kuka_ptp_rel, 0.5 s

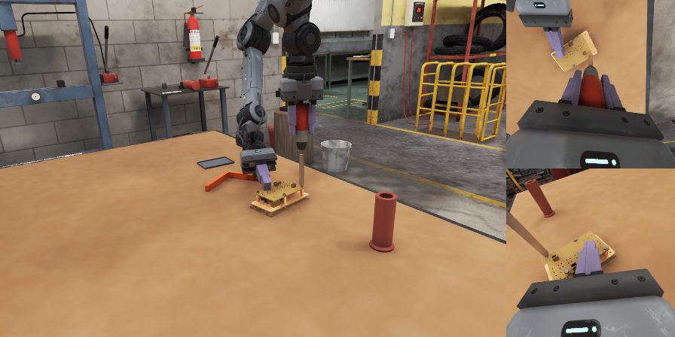R joints 24 27 -91 62 9 28 -147, 367 -8 55, 29 89 -35, 95 -31 0, 0. L joints 74 12 -117 108 -66 -24 -113, 288 36 195, 0 0 -100, -88 47 0, 35. Torso joints 616. Base. Camera 819 714 400, -47 -82 -33, -86 51 -4

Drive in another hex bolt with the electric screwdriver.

R: PTP_REL {A1 -0.01, A2 0.05, A3 -0.01, A4 0.10, A5 0.00, A6 -0.05, A7 0.00}
R: GRIP(0.2)
L: PTP_REL {A1 -1.00, A2 -0.25, A3 -0.67, A4 -1.33, A5 1.05, A6 -0.61, A7 -1.11}
L: GRIP(0.4)
